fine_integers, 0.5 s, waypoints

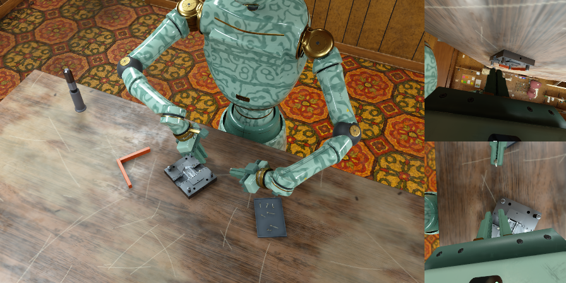R 505 -13 90, -7 44 -89, 99 17 1, 15. L 513 110 80, -18 -85 -49, 98 -20 0, 2. Base. Camera 1304 406 1279, -57 -27 -77, -41 91 -2
50527,-1310,9046,-17758,-21127,-4345,1507,51266,10987,8019,17588,14319,-10366,170,0,0,0

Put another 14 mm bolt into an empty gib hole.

50473,7507,11985,-21409,-17597,-5430,1507,51019,10203,7954,17508,14331,-10395,31,-11,-22,-3
